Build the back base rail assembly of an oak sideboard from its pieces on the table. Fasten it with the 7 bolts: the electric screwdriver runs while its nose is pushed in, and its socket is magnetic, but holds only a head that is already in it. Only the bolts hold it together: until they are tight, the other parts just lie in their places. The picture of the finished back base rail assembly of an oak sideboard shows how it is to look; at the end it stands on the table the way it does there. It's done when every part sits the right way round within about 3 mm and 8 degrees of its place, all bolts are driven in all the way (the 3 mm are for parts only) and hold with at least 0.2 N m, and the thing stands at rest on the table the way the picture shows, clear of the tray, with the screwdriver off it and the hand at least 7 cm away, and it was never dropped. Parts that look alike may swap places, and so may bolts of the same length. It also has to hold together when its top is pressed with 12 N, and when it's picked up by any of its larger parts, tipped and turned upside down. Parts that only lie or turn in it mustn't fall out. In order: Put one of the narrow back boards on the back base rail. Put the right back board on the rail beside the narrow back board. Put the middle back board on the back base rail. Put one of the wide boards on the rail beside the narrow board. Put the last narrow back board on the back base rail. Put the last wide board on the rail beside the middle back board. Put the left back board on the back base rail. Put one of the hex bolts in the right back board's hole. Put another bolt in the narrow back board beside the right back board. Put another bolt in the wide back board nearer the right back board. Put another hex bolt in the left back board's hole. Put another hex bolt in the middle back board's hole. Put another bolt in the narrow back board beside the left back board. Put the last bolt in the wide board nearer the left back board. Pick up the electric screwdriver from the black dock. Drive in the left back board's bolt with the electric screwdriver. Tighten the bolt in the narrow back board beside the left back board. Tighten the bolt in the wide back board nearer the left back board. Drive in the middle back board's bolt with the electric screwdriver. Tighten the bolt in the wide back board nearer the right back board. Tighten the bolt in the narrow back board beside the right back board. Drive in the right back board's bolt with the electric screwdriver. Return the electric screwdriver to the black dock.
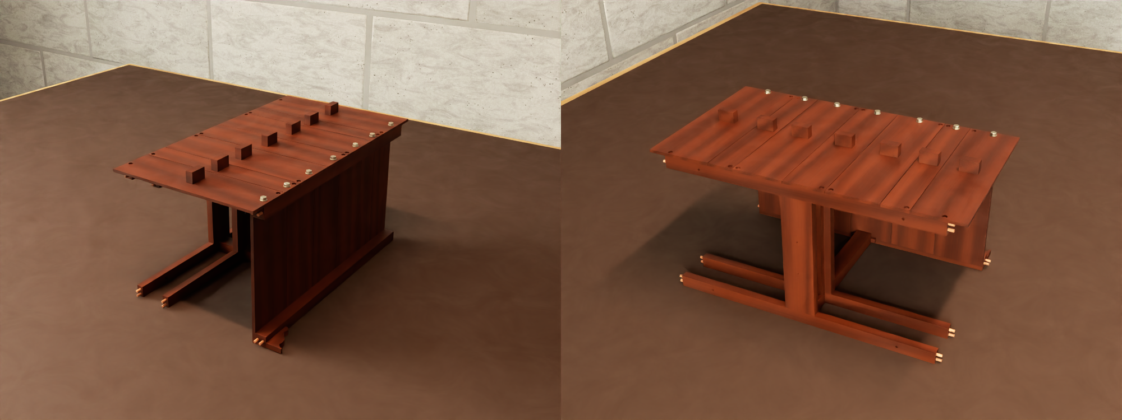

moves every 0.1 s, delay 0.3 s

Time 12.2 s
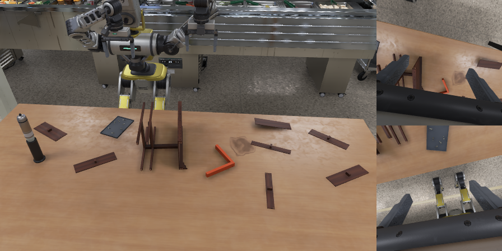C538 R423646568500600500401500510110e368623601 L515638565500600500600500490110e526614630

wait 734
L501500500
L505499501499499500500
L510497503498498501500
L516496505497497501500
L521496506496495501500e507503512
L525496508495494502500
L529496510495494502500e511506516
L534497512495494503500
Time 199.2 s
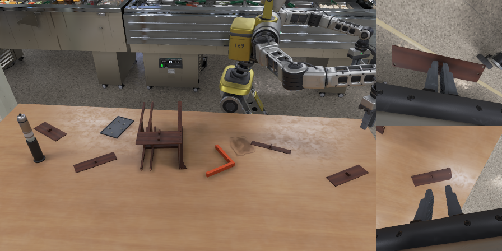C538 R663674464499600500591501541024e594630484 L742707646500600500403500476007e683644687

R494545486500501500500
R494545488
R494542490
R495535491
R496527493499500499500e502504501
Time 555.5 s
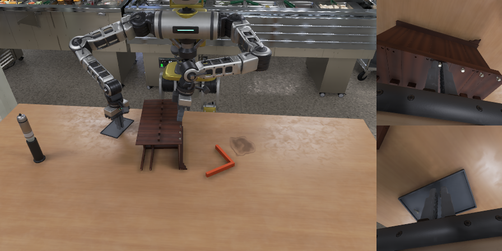C538 R420718529500600500441500419008e376639581 L491682496480598499505500400006e570627520

hold
hold
hold
hold
hold
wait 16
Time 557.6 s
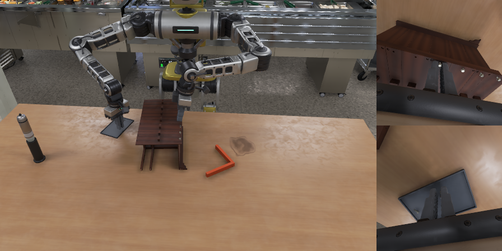C538 R420718529500600500441500419008e376639581 L491682496480598499505500400006e570627520

hold
hold
hold
hold
hold
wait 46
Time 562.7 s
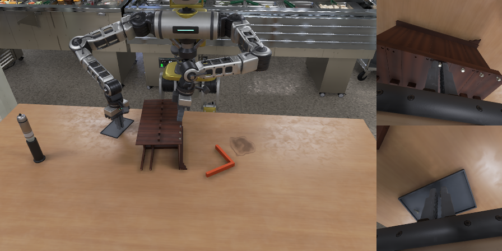C538 R420718529500600500441500419008e376639581 L491682496480598499505500400006e570627520

hold
R499501500
R498503501500499500500
R498505501
R498507501500499500500
R499507501
R500506501
R500504500
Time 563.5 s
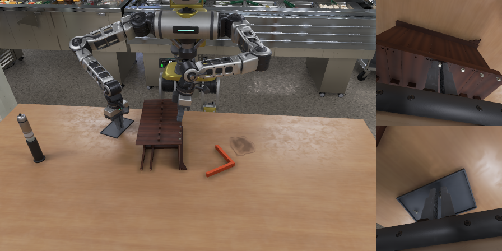C538 R419719529500600500442500418008e376640581 L491682496480598499505500400006e570627520

R500502500
hold
R500501500500500500492
hold
hold
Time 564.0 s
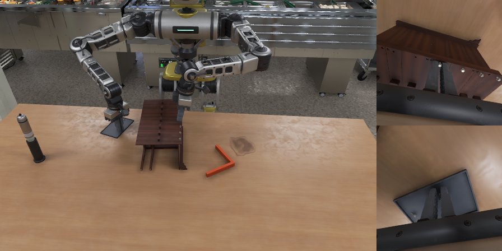C538 R419721529500600500443500418008e376640581 L491682496480598499505500400006e570627520

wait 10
L500500500500500500514
R500496500 L500500500500500500507
R500490500
R501485499501503499500 L500496500
R502483498502507498500 L500490500
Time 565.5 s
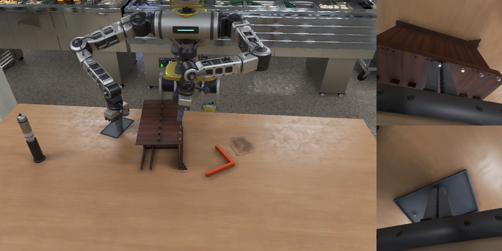C538 R419721529500600501443500418002e376640581 L491682496480598499505500400019e570627520

R503482495504513496500 L497487501499499501500
R504480493507519495500 L493487503499498502500
R505477491509526494500 L486488506498495504503
R507476490511530493500 L479488509497492505500
R508475490513532493500 L472489513495490507496
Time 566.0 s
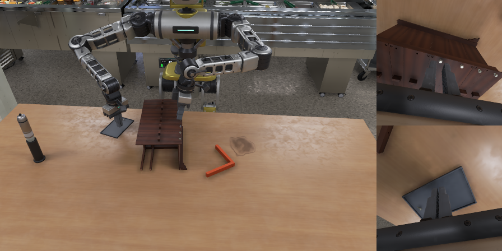C538 R420712528504600505431506428002e376638580 L490678496479598498506500400013e570625520

R507475490515532494500e503495487 L465490515494489509500e487496498
R507475490516531495500 L462490516495488511500
R507475490517531496500 L460489516495487511500
R507475489518530497500 L460488517495487512500
R506475489519529498500 L461488518495487513500
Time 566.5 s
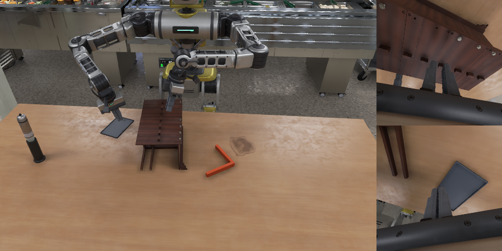C538 R423699523523595520406527481002e377636574 L476672502468594486524493403012e564624519

R507475490521529499500 L462488518496488513500
R507474489522528500500 L463487518496488513500
R507474490522526501500 L464488517496489513500e471500503
R507475491522524502500 L466490515497490512500
R507479493518520502500 L470494510498492510500
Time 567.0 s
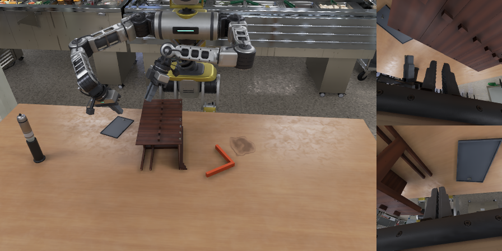C538 R427685517542583535414525544002e382635565 L454665512453583468548493412012e550625518

R506482496514514501500 L476499505498494507500
R506485499509509501500 L483502501499496505500
R506488502505504500500 L489505498
R505492503502501500500 L494506496
R503496502 L497505497
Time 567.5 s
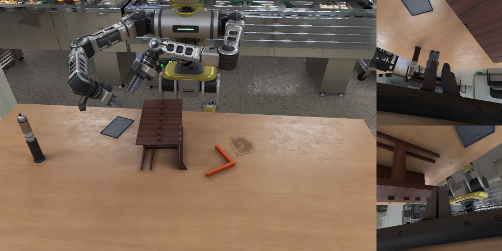C538 R431673513555571544436502577002e385632560 L438662517445571456561499421012e537627521

R501498501
hold
R500500500 L500500500
hold
hold
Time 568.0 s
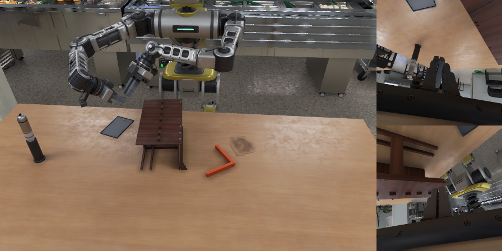C538 R433669514555570544438500578002e385632560 L436664516445571456562500422012e536628521

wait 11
L499500499
L497502498
L495503498
L496504498
L497503498
L498503499
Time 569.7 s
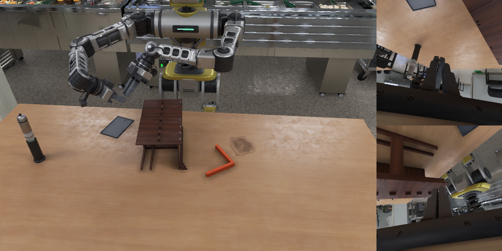C538 R433670514555570544438500578002e385632560 L434665515445571456562500421012e535629521

L498502499
hold
hold
L500500500500500500488
hold
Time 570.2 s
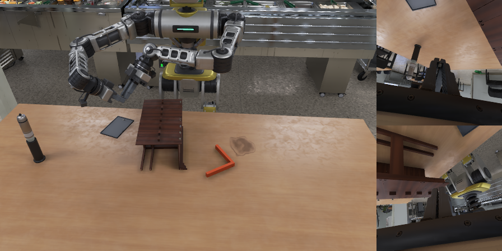C538 R433670514555570544438500578002e385632560 L433666515445571456562500421012e534630522

hold
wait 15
R500500500500501500514
R500500500500501500507
R500500500500500500500
hold
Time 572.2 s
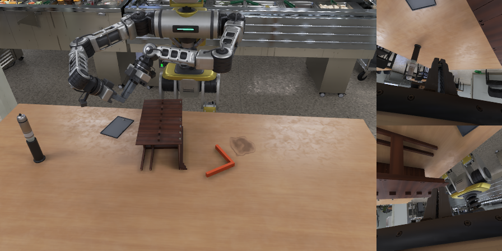C538 R433670514555570544438500578002e385632560 L433666515445571456562500422006e534630522

R499502499 L501500500
R496505498 L503497502
R494508497499499500500 L505495503
R494510499496496499500 L508495503500501498500
R495512502493493498500 L513497502501502496500
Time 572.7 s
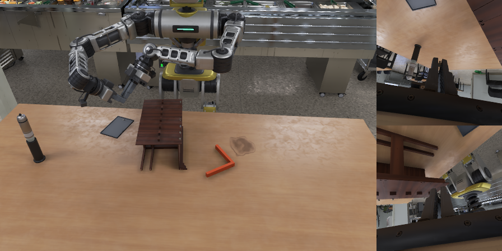C538 R432670514555571544438500578007e385632560 L434666515445571456562500421006e534629522

R496513506488488497500 L520500501502505494500
R497514510484482496500 L528503501502507491500
R497516514480477495500 L535504501503509489500
R497517516478474495500 L539505502504511488500e530489495
R498517516478473495500 L540505501504512487500
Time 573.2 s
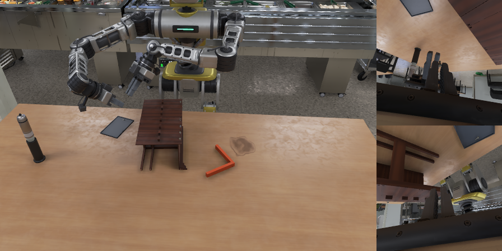C538 R430676515552574542427513568007e383634563 L441665516447575460557497418006e541627520

R498517516479472496500 L540506500504512487500
R497518517480471496500 L540506500505512488500
R497518516481470497500 L541506500505513488500
R497518516482470498500 L541507500506513488500
R497517516483469498500 L540507500506513489500
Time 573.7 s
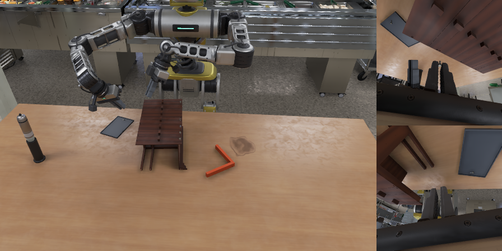C538 R428686524540585533408538514007e378635573 L462667517459588476538492408006e558622518

R497516517483468499500 L538506499505512490500
R497516517484468500500 L534508499505511491500
R497517516486468501500 L526511500504509493500
R497517516487468501500 L517514500503506495500
R497517517487467502500 L509515500
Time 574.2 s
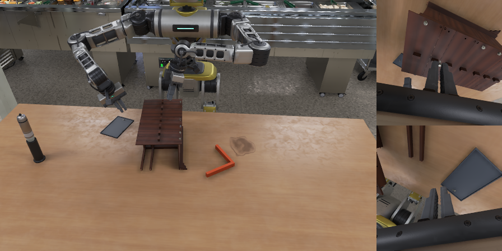C538 R426695533527594522421535449007e374634583 L484671517474596493513497401006e571622520

R497516517488466503500 L504513500
R497516517490466504500 L501509500
R497516516491467504500 L500506500
R497516515491468505500
R498516514492471505500
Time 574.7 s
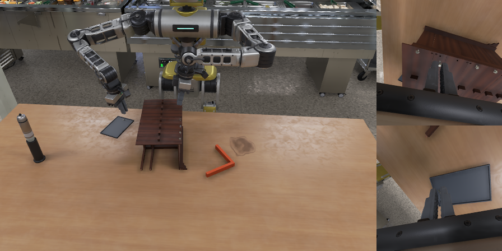C538 R425704541514598513462517409007e373634589 L491677517480598499506500400006e574625521

R499516511495477504500
R499514507497485503500
R499512504498492502500
R499510502499496501500
R499507500
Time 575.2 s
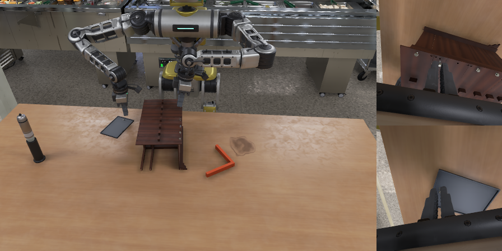C538 R423713549501600502519501402007e372634593 L491679517479598499506500400006e574626521

R500504500
hold
hold
hold
hold
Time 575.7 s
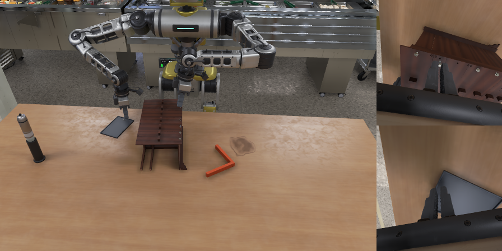C538 R423717550500600500525500403007e372635593 L491679517479598499506500400006e574625521

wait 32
R499501500 L500501501
R497501499500502500500 L501503501500500501500
R494501498500504500503 L501505501e504500501
R491501497500506500500 L501506500500500501500
R489503497500507500500 L500504500
R490505497500506500500
R493506498500504500500 L500501500
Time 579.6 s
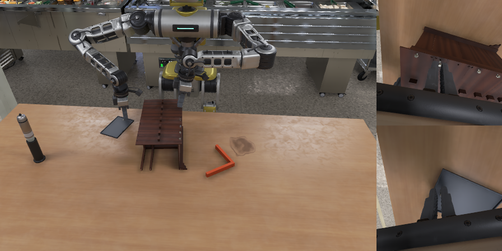C538 R421718549500600500521500402010e372634594 L491680517478598499506500400006e575626521

R497506499
R499506500
L500500499
R500501500500500500490 L501500499
L501500500
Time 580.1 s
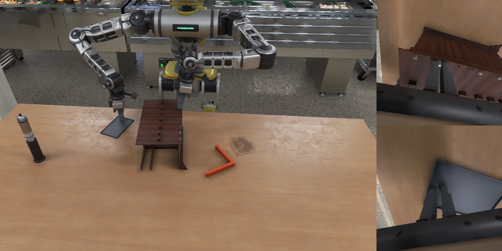C538 R418721548500600500513500401010e372635594 L491681517478598499506500400006e575626521

L501501501
R500499499 L500502501
R499499497 L500503500
R497499495
R496500494
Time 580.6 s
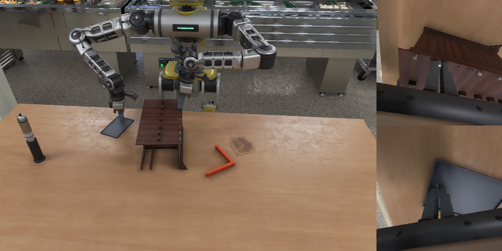C538 R418721548500600500513500401006e372635594 L491681517478597499506500400006e576626521

R496501495
R498501497
hold
R500500499500500500514
R500500500500500500504
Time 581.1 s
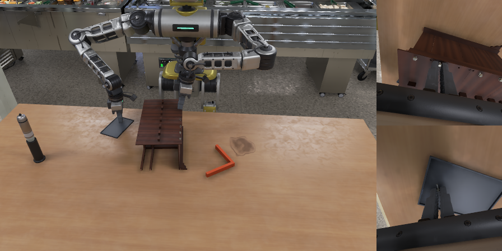C538 R416721546500600500513500401006e372635593 L491682517478598499506500400006e575627521

hold
hold
hold
R500497500
R500494500
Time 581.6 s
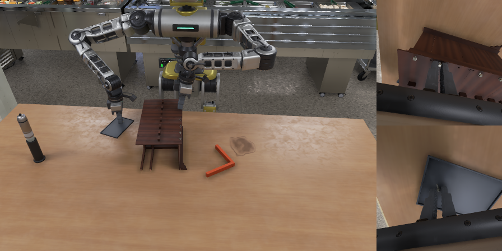C538 R416721545500600500513500401010e372635593 L491682517478598499506500400006e575627521

R502492500
R506492500500500500503
R510495501
R512498502500500500496
R511500502
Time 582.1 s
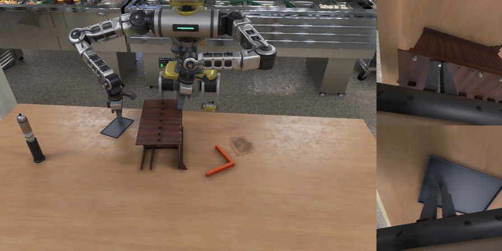C538 R417719546500600500513500401010e372634594 L491682517478598499506500400006e575627521

R508500502
hold
hold
hold
hold
